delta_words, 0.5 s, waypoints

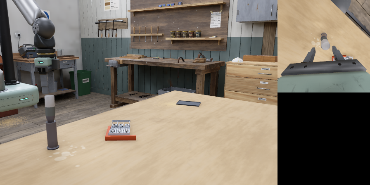R -346 188 922, -1 100 0, -2 0 100, 58. Base. Camera 430, 0 22 98, 100 0 0

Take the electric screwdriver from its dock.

R left 1 down 60 away 1 tipnear 3 B500500500
